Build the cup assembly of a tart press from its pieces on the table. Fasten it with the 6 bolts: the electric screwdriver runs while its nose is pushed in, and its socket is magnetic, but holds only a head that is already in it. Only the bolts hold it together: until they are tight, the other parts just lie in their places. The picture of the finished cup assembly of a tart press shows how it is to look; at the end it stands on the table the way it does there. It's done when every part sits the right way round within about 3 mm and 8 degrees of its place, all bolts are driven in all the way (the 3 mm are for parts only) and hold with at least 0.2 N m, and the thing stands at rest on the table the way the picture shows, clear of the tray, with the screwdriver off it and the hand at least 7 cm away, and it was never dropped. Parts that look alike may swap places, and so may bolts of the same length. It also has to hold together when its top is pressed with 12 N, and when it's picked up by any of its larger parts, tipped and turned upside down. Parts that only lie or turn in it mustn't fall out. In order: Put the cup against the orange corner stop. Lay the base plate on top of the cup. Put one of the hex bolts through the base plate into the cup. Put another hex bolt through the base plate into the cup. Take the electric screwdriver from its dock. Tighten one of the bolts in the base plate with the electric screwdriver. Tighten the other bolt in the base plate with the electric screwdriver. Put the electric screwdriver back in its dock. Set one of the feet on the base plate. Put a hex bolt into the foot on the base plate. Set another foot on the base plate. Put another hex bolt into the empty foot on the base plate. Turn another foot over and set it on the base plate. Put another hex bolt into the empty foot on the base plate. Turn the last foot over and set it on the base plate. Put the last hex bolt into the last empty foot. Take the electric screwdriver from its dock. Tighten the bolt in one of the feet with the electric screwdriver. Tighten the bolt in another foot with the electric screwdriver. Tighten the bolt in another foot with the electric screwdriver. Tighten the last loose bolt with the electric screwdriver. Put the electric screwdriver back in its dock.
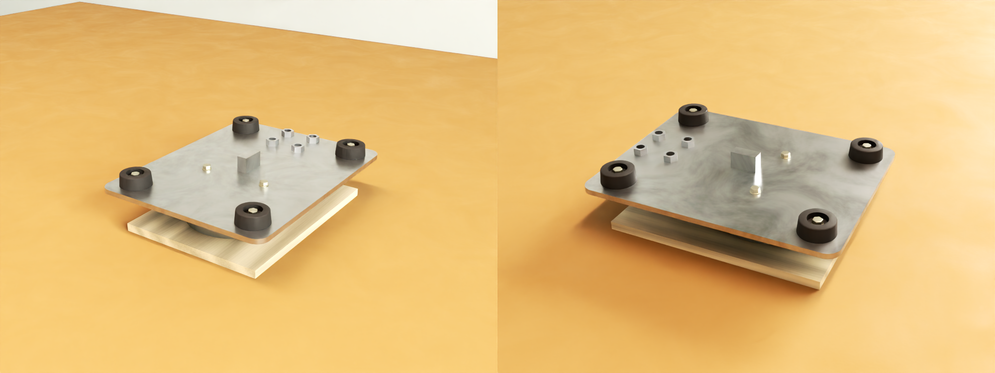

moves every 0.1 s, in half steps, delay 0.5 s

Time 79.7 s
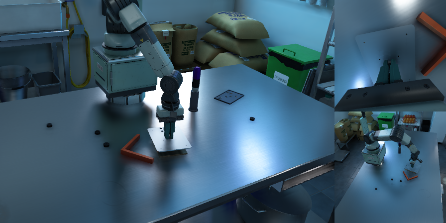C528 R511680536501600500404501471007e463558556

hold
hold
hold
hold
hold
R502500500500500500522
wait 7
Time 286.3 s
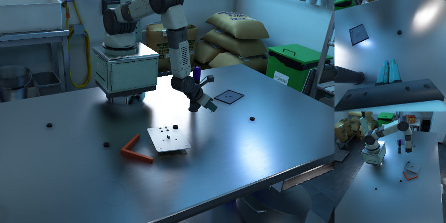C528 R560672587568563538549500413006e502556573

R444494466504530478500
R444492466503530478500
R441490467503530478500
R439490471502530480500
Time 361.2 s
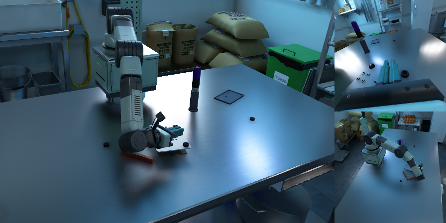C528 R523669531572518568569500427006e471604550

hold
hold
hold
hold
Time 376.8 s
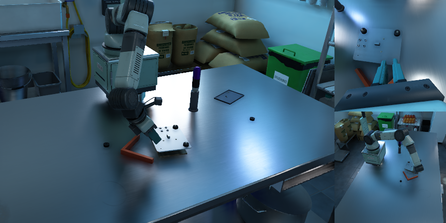C528 R499671517545585529555500416018e478565556

R463504502481506533500
R462506504483508533500
R460506506483508533500e560506535
R457506510483508533500
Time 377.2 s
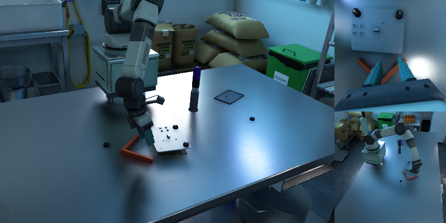C528 R491672517524596514551500414044e486557563

R449508512485510532500
R437510518488512526500
R427512526492514519500
R417516536496516511500
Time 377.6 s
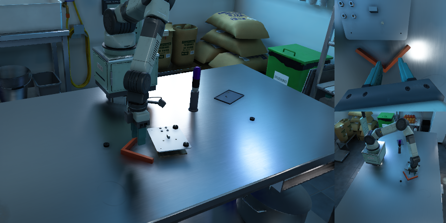C528 R483674517500600500546500411044e496555570

R420516539499516504500
R433516537500516500500
R457514528500510500500
R478516516500506500500
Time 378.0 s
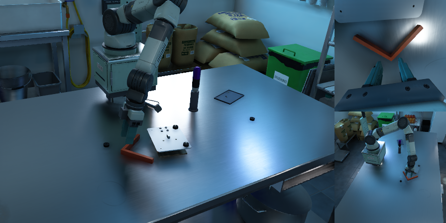C528 R470675521479597491539500408044e506557575

R491516504
R498512502
R500506500
hold
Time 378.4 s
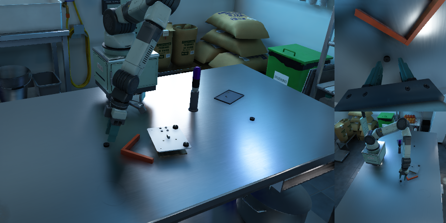C528 R455679529475597492528500404044e500556571

hold
hold
hold
hold
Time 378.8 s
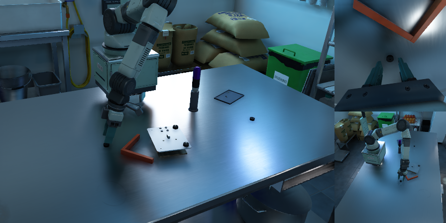C528 R453682530475597493526500403044e497557569

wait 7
R500502500500500500490
R498504500
R498508500
R498512500
R500512500
R500512500
R500512500
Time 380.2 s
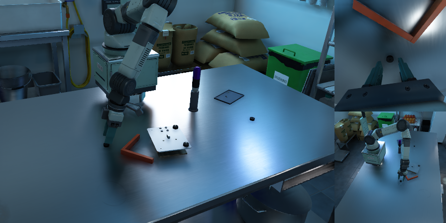C528 R453682530475597493526500403042e497557569

R500510502
R500510502
R500510500
R500508500
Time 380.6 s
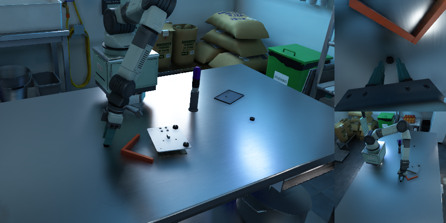C528 R452684530475597493526500403034e496559567

R500506500
R500504500
R500504500
R500504500
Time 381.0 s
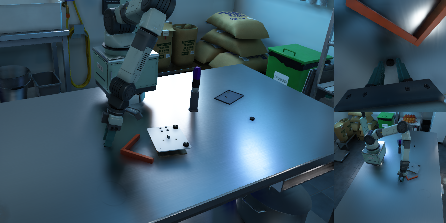C528 R452687530475597493526500403034e496560566

R500504500
R500500500
hold
hold
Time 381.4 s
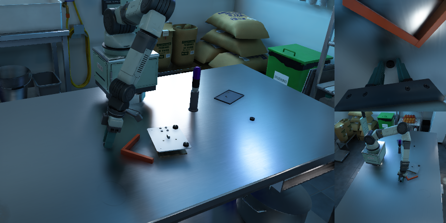C528 R452688530475597493526500403034e495561566

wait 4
R500500500500500500494
hold
hold
R500500498500500500494
hold
R500500500500500500494
hold
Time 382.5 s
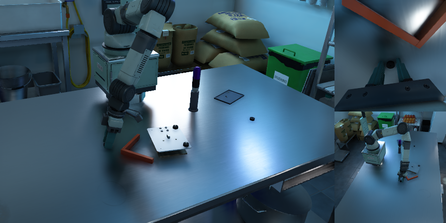C528 R452688530475597493526500403032e495562566

R500500500500500500494
hold
hold
hold
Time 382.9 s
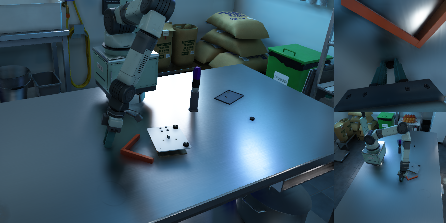C528 R452688530475597493526500403023e495562566

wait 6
R500494500
R500488500
R502484502503500496500
R501484506504500493500
R500490510505502485500
R501496515507502475500
R501498515509502467500
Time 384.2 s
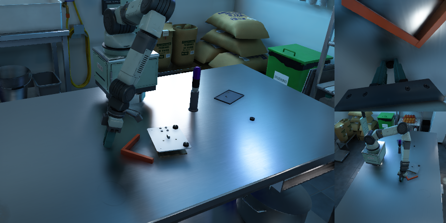C528 R452688530475597493526500403022e495561566

R501498515510504463500
R501496513508504461500
R502496511508502461500
R502498511510502461500
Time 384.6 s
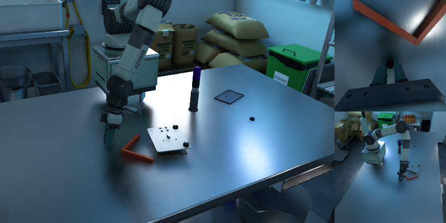C528 R453685531481598495525500403022e490557565

R500498512510502461500
R500498512508502461500
R500498512508502463500
R500498512510502461500
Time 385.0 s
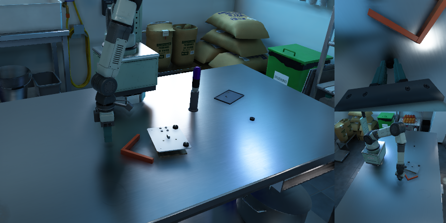C528 R453684534507600502523500403022e467551560

R502498511510502461500
R500498512508502463500
R500498512508502463500
R501498513508502461500
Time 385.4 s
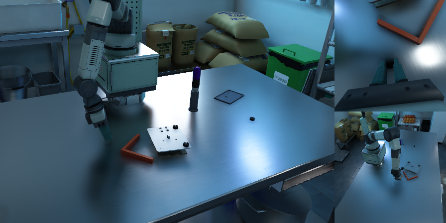C528 R453684537535593508522500402022e448553558

R501498515508502461500
R499498514508502463500
R499498514507502465500
R499500514506502471500
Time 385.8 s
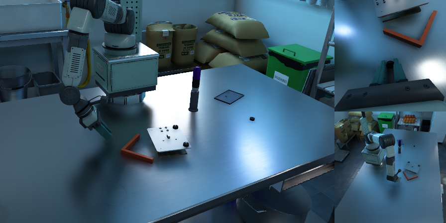C528 R453683539560579513521500402022e434561556

R500502512505504476500
R500506508503502486500
R499510504501500494500
R500508502
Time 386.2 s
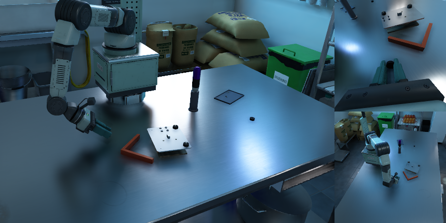C528 R453683542581557516519500402022e421572556

R500506500
hold
hold
hold
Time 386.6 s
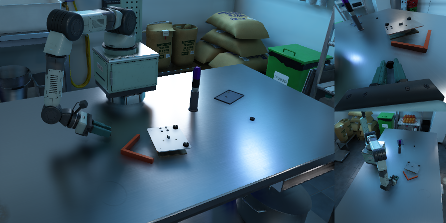C528 R453683545590542516518500402022e414581557

hold
hold
hold
R500502500
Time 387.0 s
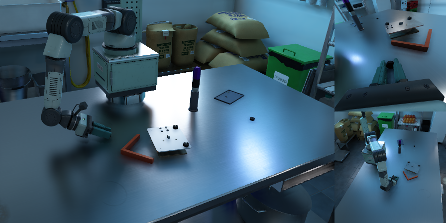C528 R453685545590541516518500402022e414583557

R500506500
R500508500
R500508500
R500510500
R500500500
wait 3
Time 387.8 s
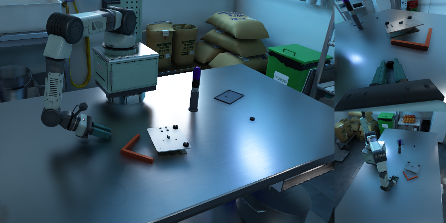C528 R453686545590541516518500402022e414584557

hold
hold
hold
R500500500500500500515
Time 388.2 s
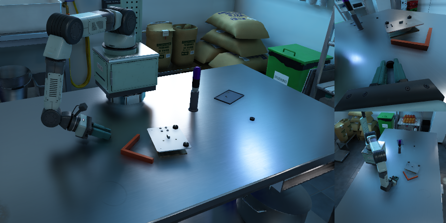C528 R453686545590541516518500402022e414584557

R500500500500500500505
hold
hold
hold
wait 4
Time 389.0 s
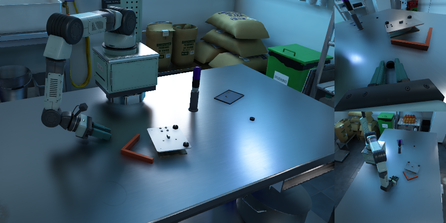C528 R453686545590541516518500402027e414584557

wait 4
R500500502500500500517
R500496502
R502490500
R504482501
R506478501499500504500
R506486501497500514500
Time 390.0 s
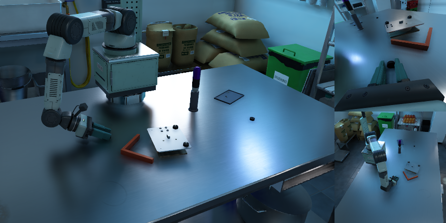C528 R453686545590541516518500402027e414584557

R504494499495500524500
R502500500494500531500
R502502500493500535500
R502502500494500538500
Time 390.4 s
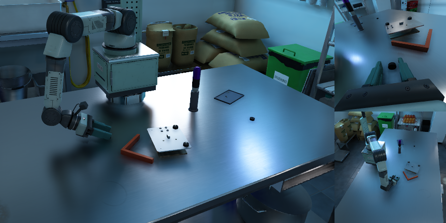C528 R453684545590541516518500402044e414582557

R502502500494500538500
R504500501492500537500
R504500501492500539500
R502502500494500538500
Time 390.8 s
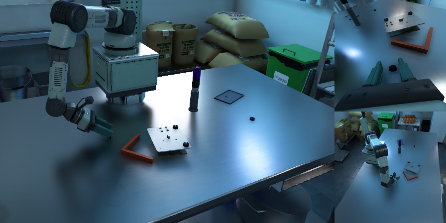C528 R454682545582555514518500402044e419572557

R500502500494500538500
R502502500494500538500
R502502500492500537500
R500502500492500539500
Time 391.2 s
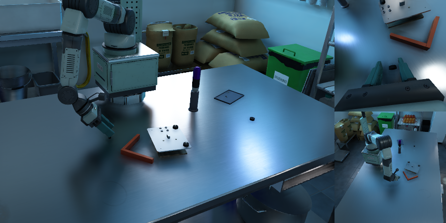C528 R455682545563577511517500402044e431559558

R500502500494500540500
R500502498494500538500
R500504500494500538500
R500504500492500537500
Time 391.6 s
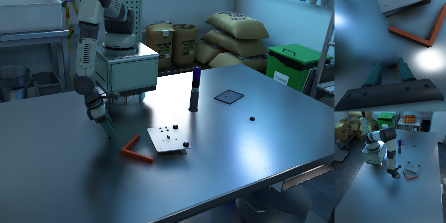C528 R455683545539592507517500401044e444550560

R502504500492498537500
R500502500495500534500
R500500500496500530500
R500500500496500520500
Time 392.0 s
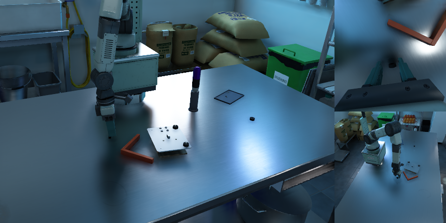C528 R455683545511599502517500401044e461546562

R500500500498500510500
R498500500499500504500
hold
hold
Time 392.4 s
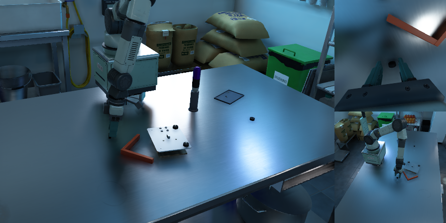C528 R455684545484599497517500401044e485549567

hold
hold
R500500500
hold
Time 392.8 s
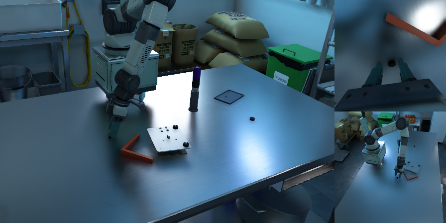C528 R455684545475597495517500402044e497553571

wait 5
R502502500500500500494
R502504498
R501506496
R501508496500500500496
R500510498
R500510500
R500508500
R500506498
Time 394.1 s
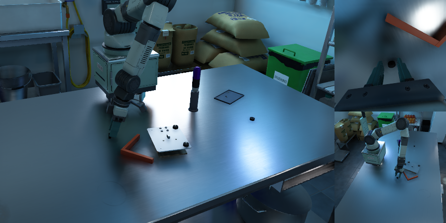C528 R456684545475597496517500402038e497554571

R500506498
R500506500
R500506500
R502504500
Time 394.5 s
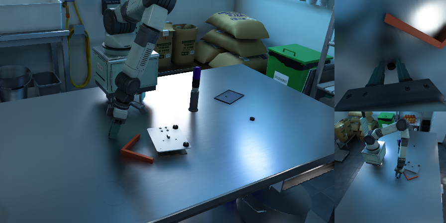C528 R456686545475597496517500402034e497555570

R500504502
R500506502
R500506500
R500500500
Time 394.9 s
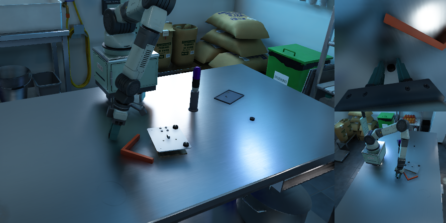C528 R456688544475597495517500402034e496556569

hold
hold
hold
hold
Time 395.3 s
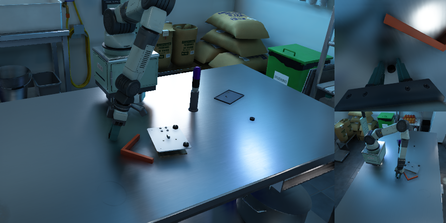C528 R456688545475597496517500402034e496557568

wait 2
R500500500500500500494
hold
R500500500500500500494
R500500500500500500494
R500500500500500500494
hold
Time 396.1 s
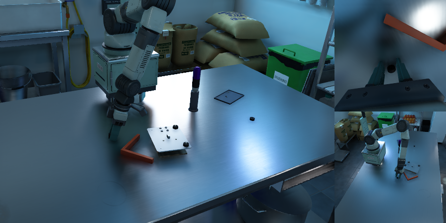C528 R456688545475597496517500402034e496557568

R500500500500500500494
hold
hold
hold
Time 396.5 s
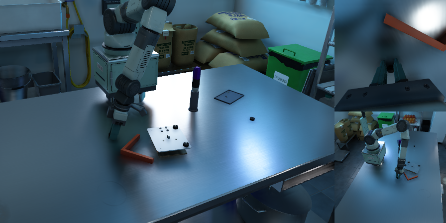C528 R456688545475597496517500402022e496557568

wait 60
R500494500
R500486500
R502478498
R505472497500498498500
R516476493502494490500
R527482489504492482500
R531488486507490475500
R534488485508488469500
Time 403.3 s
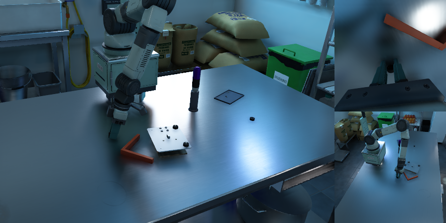C528 R456687545475597496517500402021e496556569

R534488485509488465500
R531490486509490465500
R531492488509490465500
R529492488511490466500
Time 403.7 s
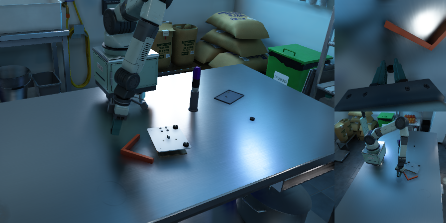C528 R459682543482598496521500402021e494550571

R527490487513492466500
R527492489513492466500
R527492489513492466500
R527492489513492466500
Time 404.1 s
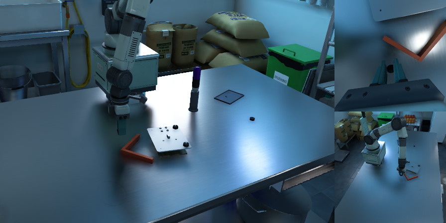C528 R466679540506600502529500404021e479546567

R527492489515492466500
R525492487515492466500
R527492489515492466500
R525492489515492466500
